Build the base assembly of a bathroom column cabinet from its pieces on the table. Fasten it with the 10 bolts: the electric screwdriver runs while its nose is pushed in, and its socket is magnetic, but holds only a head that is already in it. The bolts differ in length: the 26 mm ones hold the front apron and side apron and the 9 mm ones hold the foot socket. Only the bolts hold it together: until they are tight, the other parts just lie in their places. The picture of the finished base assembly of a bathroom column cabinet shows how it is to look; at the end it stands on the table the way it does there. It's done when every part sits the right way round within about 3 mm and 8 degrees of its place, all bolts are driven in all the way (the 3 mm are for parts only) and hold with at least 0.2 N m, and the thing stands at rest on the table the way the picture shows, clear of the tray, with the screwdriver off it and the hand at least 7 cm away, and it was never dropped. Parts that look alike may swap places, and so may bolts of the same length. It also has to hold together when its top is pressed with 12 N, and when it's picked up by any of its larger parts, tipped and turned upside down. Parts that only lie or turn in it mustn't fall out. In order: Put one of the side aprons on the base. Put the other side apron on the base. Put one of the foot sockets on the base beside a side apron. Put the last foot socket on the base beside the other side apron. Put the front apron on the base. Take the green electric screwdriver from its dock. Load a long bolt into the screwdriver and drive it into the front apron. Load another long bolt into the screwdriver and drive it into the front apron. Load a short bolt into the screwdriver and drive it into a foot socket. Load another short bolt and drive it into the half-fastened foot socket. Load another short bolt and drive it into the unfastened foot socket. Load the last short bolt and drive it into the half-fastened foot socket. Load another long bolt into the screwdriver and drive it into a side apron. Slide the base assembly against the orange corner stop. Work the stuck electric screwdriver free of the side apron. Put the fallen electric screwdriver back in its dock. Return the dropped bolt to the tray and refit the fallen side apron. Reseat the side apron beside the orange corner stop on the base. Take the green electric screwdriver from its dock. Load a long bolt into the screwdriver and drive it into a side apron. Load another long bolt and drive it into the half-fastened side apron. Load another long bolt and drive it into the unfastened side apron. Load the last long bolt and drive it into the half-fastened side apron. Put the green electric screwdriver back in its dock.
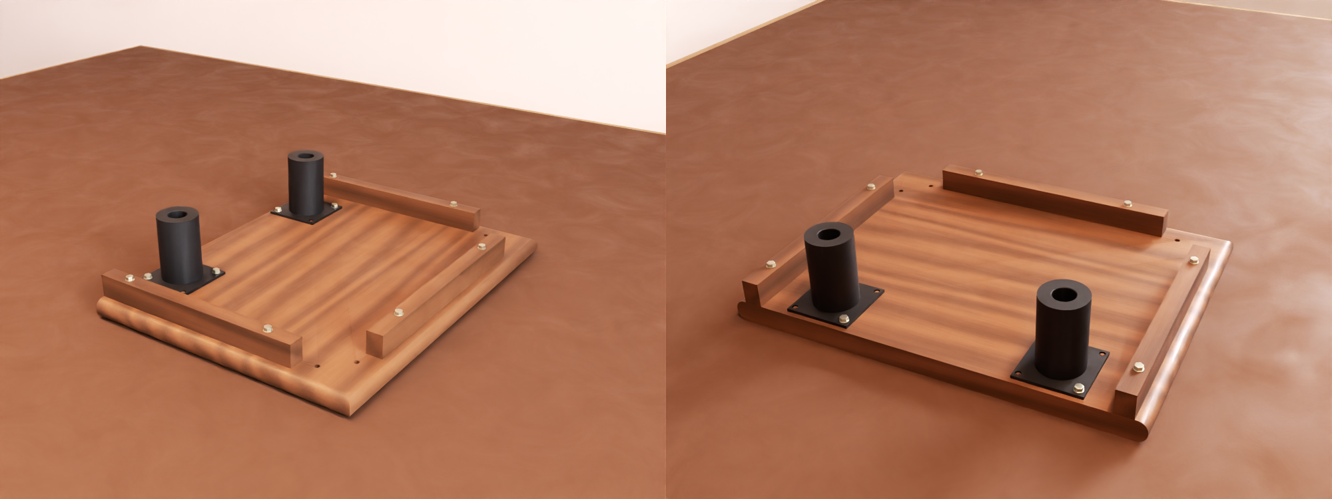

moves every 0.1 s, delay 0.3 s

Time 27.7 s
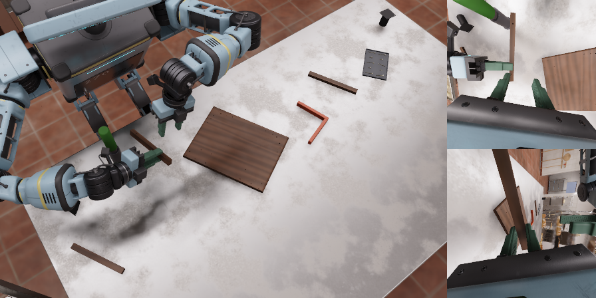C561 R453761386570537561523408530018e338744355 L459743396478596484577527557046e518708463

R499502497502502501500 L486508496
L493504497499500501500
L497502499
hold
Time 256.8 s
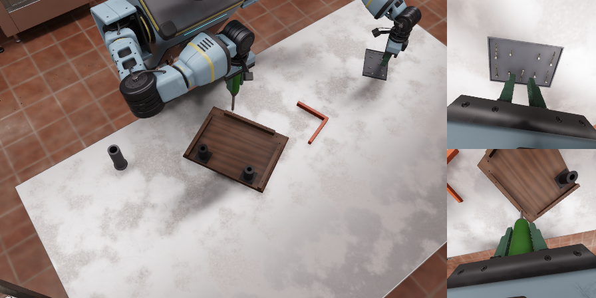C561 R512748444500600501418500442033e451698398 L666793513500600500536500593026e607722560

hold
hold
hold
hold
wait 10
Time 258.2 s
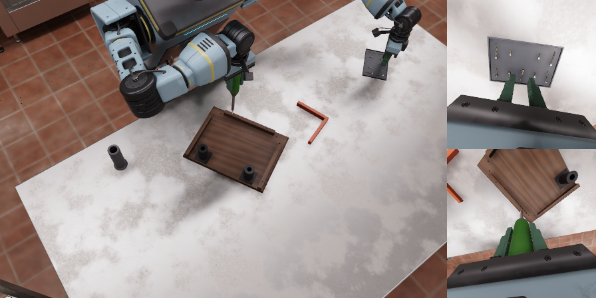C561 R512748444499600501418500442033e451698398 L666793513500600500536500593026e607722560

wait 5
R500499501
R501500502
R502502503
R501503502
R500502501
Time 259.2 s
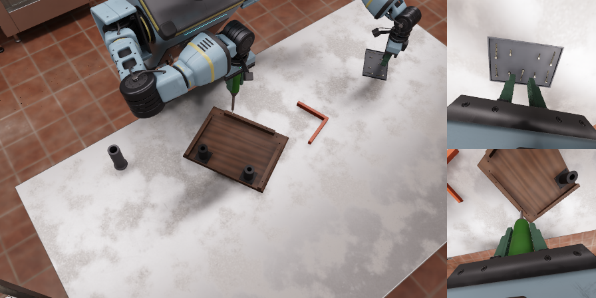C561 R512748445500600501418500442033e451698399 L666793513500600500536500593026e607722560

R500502500
R500502500
R500503500
R500503501
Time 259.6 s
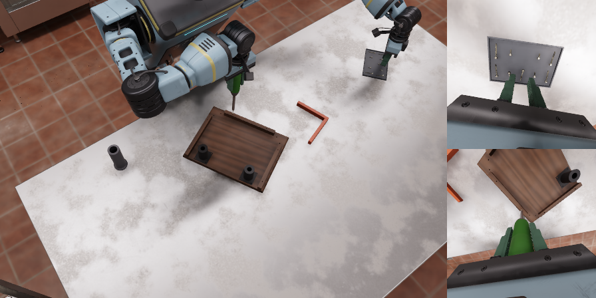C561 R513749445500600501418500442033e452698399 L666793513500600500536500593026e607722560

R500504501
R500499500
hold
hold
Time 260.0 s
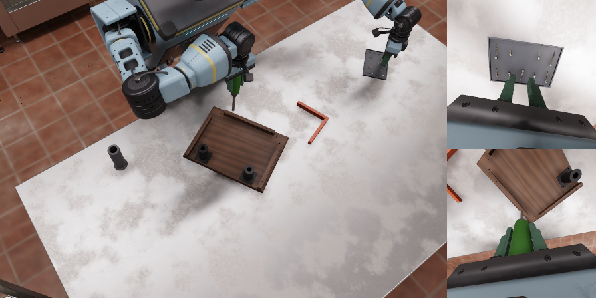C561 R513750446500600501418500442033e452699399 L666793513500600500536500593026e607722560

hold
hold
hold
hold
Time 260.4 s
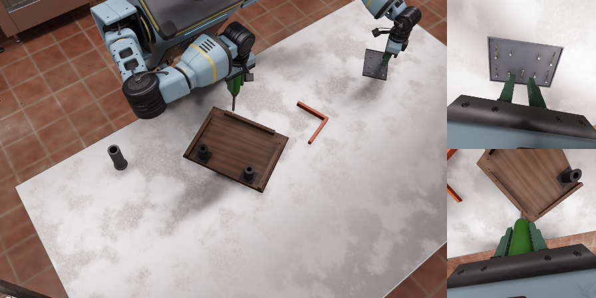C561 R513750446499600501418500442033e452699398 L666793513500600500536500593026e607723560

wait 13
R500498500
R499497500
R499497500
R499498500
R500500500
R500502500
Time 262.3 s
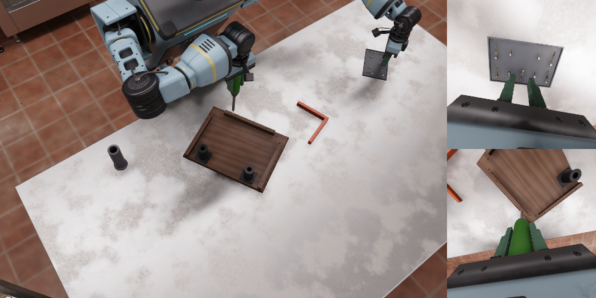C561 R513750446499600501418500442033e452699398 L666793513500600500536500593026e607722560

R500503501
R500504501
R500504501
R500504501
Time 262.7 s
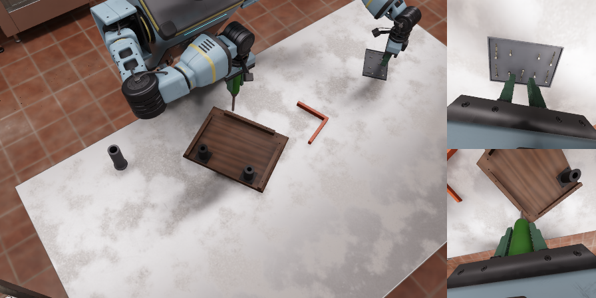C561 R513750446499600501418500442033e452699398 L666793513500600500536500593026e607722560

R500504500
R500504500
R500505500
R501505500
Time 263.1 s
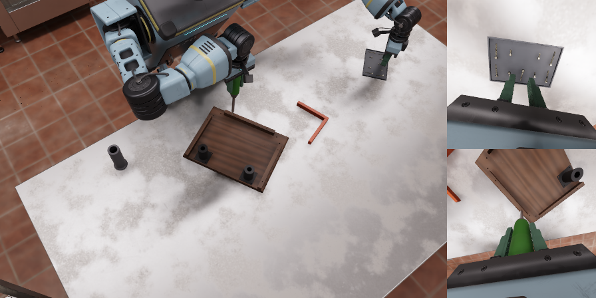C561 R513752446499600501418500442033e452701398 L666793513500600500536500593026e607722560

R501503500
R501502500
R500499500
hold
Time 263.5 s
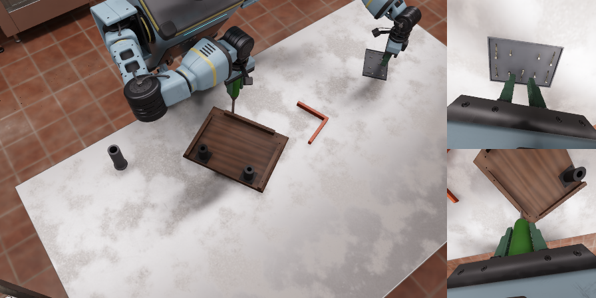C561 R513755446499600501418500442033e453702398 L666793513500600500536500593026e607722560

hold
hold
hold
hold
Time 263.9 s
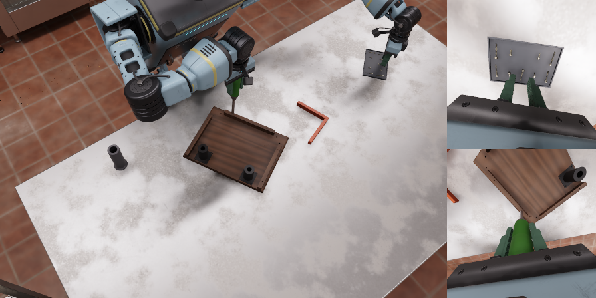C561 R513755446499600501418500442033e453702398 L666793513500600500536500593026e607723560

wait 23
R500501500
R500503500
R500505500
hold
R500504500
hold
hold
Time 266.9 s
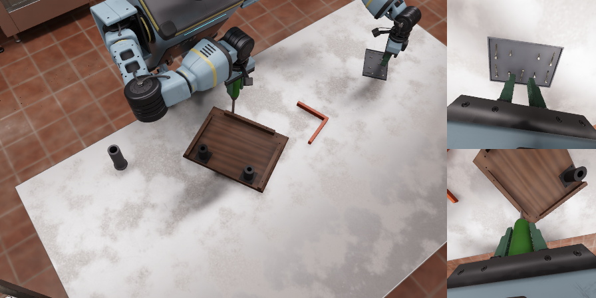C561 R513755446499600501418500442033e453702398 L666793513500600500536500593026e607722560

R500504500
R500504500499500499500
hold
R500504500
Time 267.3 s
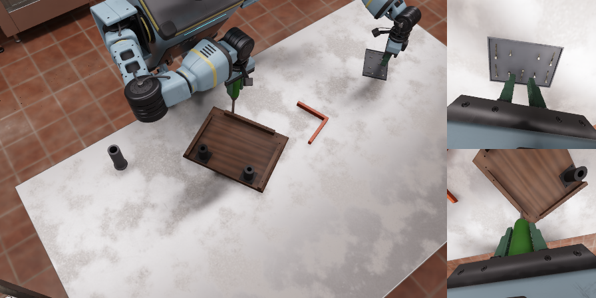C561 R513755446499600501418500442033e453702398 L666793514500600500536500593026e607722560

hold
hold
hold
R500505500
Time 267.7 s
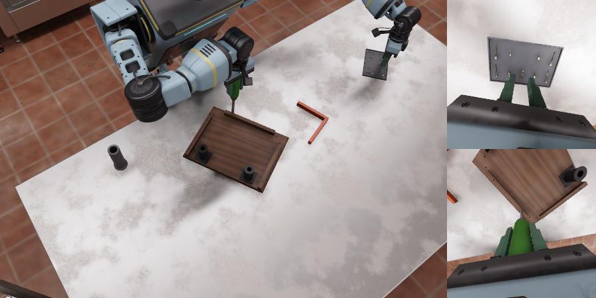C561 R512756446499600500418499442033e453702398 L666793514500600500536500593026e607722560

hold
hold
hold
hold
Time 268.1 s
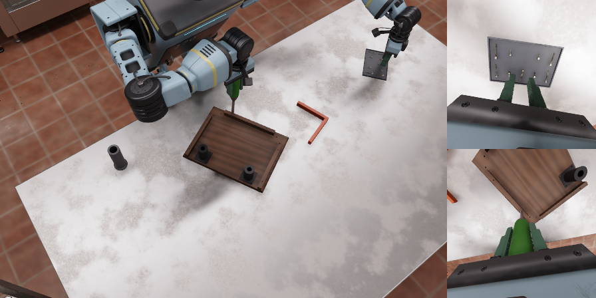C561 R512756446499600500418499442033e453702398 L666793513500600500536500593026e607722560

hold
Re507545495
hold
R501504499
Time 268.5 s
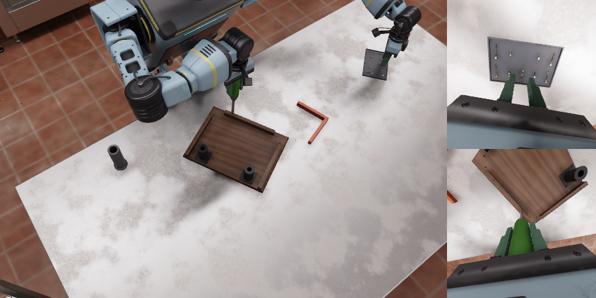C561 R512756446499600500418499442033e453702398 L666793513500600500536500593026e607722560

hold
hold
hold
hold
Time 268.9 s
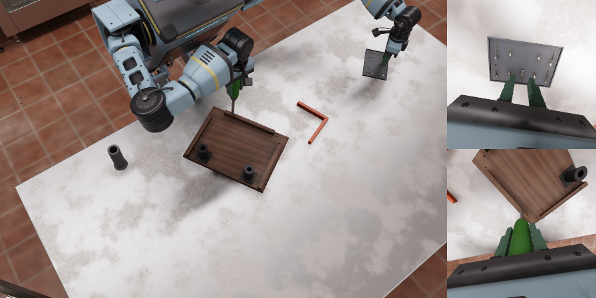C561 R513756446499600500418499442033e455713397 L666793513500600500536500593026e607724561

hold
hold
hold
hold
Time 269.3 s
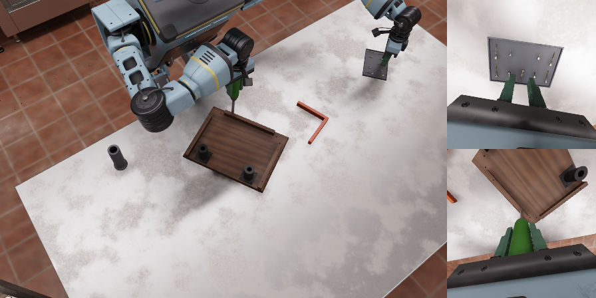C561 R513756446499600500418499442033e455713397 L666793514500600500536500593026e607724561

hold
hold
hold
hold
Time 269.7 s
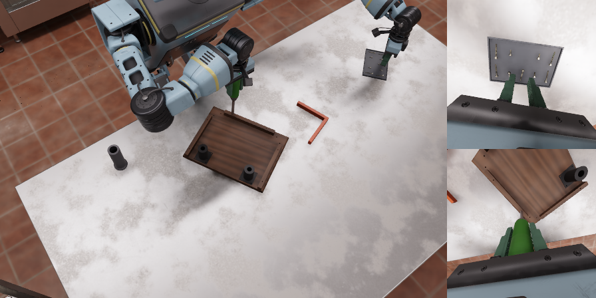C561 R513756446499600500418499442033e455713397 L666793514500600500536500593026e607724561

hold
hold
hold
hold
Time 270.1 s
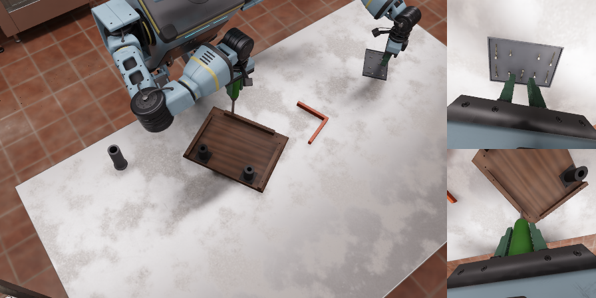C561 R513756446499600500418499442033e455713397 L666793513500600500536500593026e607724561

hold
hold
hold
hold
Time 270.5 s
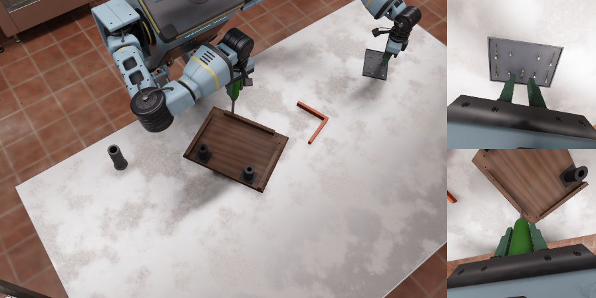C561 R513756446499600500418499442033e455713397 L666793513500600500536500593026e607724561

hold
hold
hold
hold
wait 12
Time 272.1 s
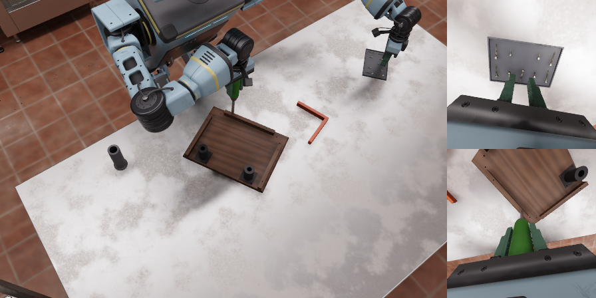C561 R512756446499600500418499442033e455713397 L666793513500600500536500593026e607724561

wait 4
R500504500
hold
R501504500
R501504500
hold
R500504500
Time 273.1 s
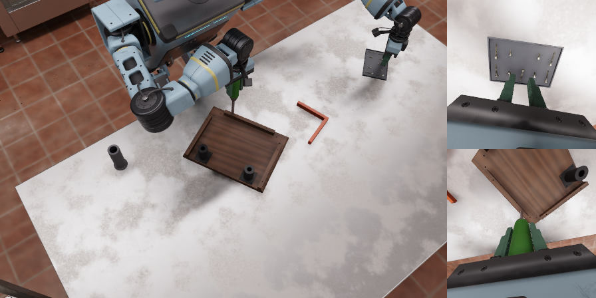C561 R512757446499600500418499442033e455713397 L666793513500600500536500593026e607724561

hold
R501505500
hold
hold
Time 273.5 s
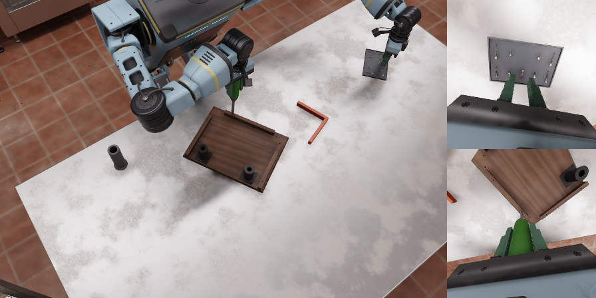C561 R512757446500600500418500442033e455714397 L666793514500600500536500593026e607724561

hold
hold
hold
R500505499
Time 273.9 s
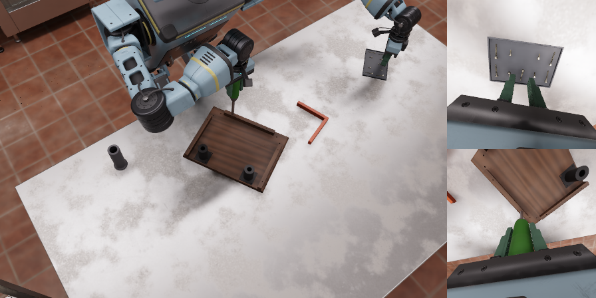C561 R513757446499600500418499442033e455714397 L666793514500600500536500593026e607724561

hold
R501504500
R501504500
hold
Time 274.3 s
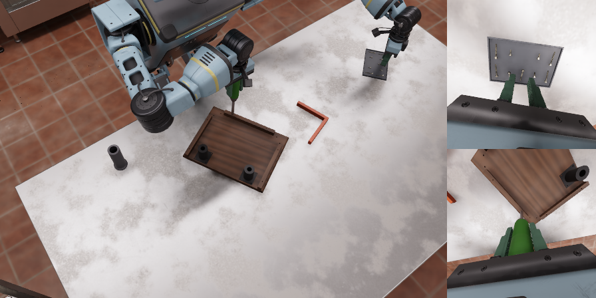C561 R512757446499600500418500442033e455714397 L666793514500600500536500593026e607724561

hold
hold
hold
hold
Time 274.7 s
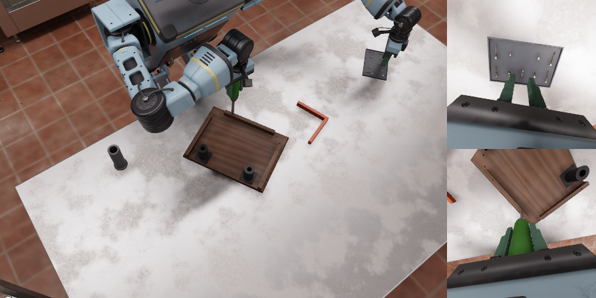C561 R512757446499600500418499442033e455714397 L666793514500600500536500593026e607724561

R501505500
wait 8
Re509546502
hold
R501505499
hold
hold
hold
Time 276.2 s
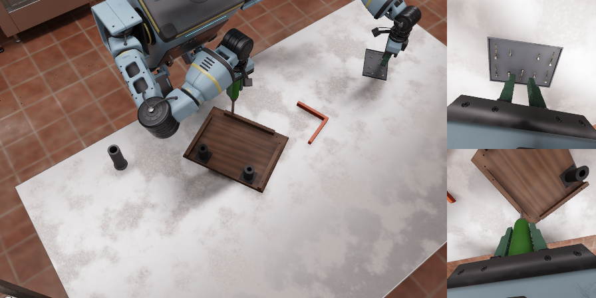C561 R512757446499600500419499442033e458725397 L666793513500600500536500593026e607724560

hold
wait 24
R500501500 L500501500500500500489
R500488500e497481498 L501505500
R500477500e495464499 L501509500500500500495
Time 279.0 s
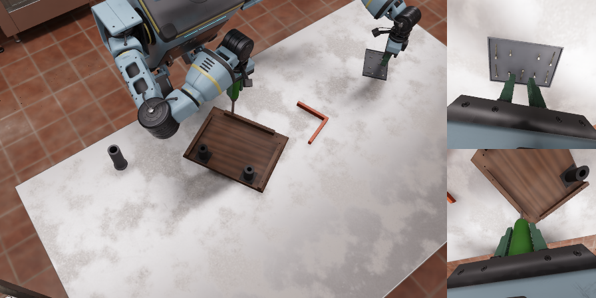C561 R512757446499600500419499442033e458725397 L666793514500600500536500593026e607724561

R500477500e495468501 L500510499
R501485500e497480501 L500510499e500502497
L500511500
L500508502
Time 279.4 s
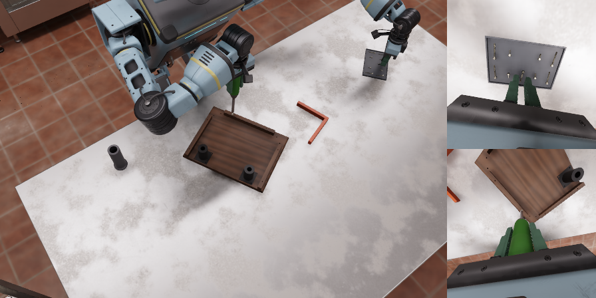C561 R513750446500600499419500442033e456714397 L666796513500600500536500593013e607724559

R500496500
hold
hold
L500501500500500500487
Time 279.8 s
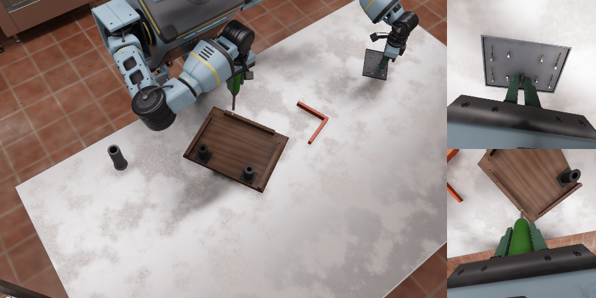C561 R513749446500600500419500442033e456712397 L666799513500600500536500593013e607726559

hold
hold
hold
hold
hold
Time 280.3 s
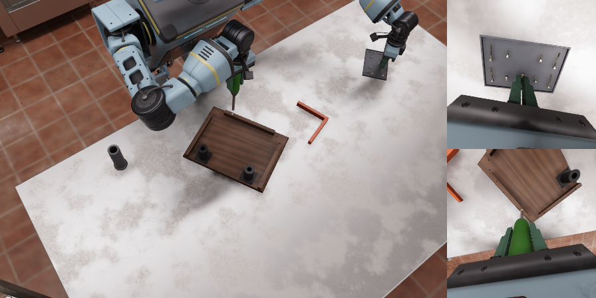C561 R513749446500600500419500442033e456712397 L666799514500600500536500593002e607726559

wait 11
L500500500
L499495499
L498489498
L493479497500499503500
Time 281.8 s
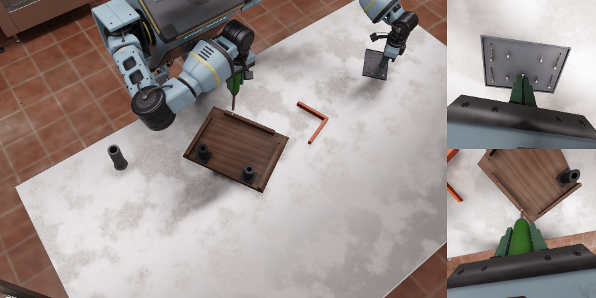C561 R513749446500600500419500442033e456712397 L666799514500600500537500593002e607726559

L485473494501498506500
L469479486501497510500
L455488478501495515500
L448494475501494517500
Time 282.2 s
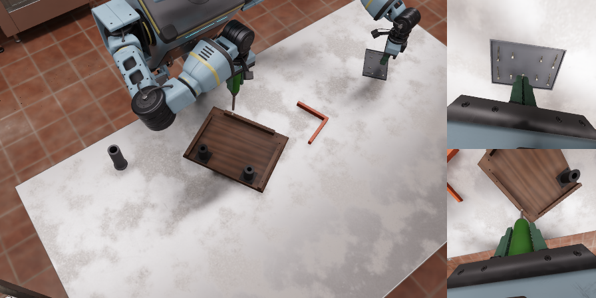C561 R513749446500600500419500442033e456712397 L663791512496600500535501594002e607723561

L446496475501495517500
L447495476501495517500e501499494
L447495476501494518500
L448495475501494518500
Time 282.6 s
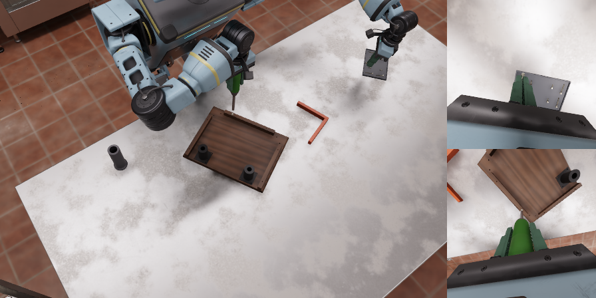C561 R513749446500600500419500442033e456712397 L641787501473596500527507596002e607723560

L449497475501494517500
L448497476501494517500
L447497476501494518500e501504493
Re499499500 L448496476501494518500
